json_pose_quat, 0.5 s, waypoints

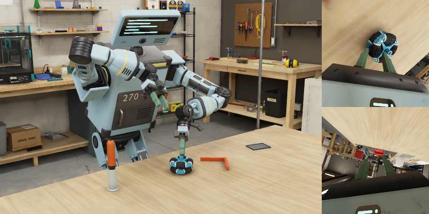R 536 -167 349, 80 -20 -57, -7 91 -41, 39. L 439 24 71, 36 -37 -86, 62 -59 51, 39. Base. Camera 1824 -1125 707, -78 58 -22, 60 80 -1
{"right": {"position": [0.536, -0.167, 0.349], "rotation": [0.430, -0.125, 0.877, -0.174], "gripper": 0.039}, "left": {"position": [0.439, 0.024, 0.071], "rotation": [0.247, 0.888, 0.376, 0.097], "gripper": 0.039}, "base": [0.000, 0.000, 0.000]}

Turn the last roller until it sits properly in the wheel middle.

{"right": {"position": [0.536, -0.166, 0.350], "rotation": [0.431, -0.125, 0.877, -0.173]}, "left": {"position": [0.459, -0.006, 0.116], "rotation": [0.287, 0.844, 0.424, -0.159]}}
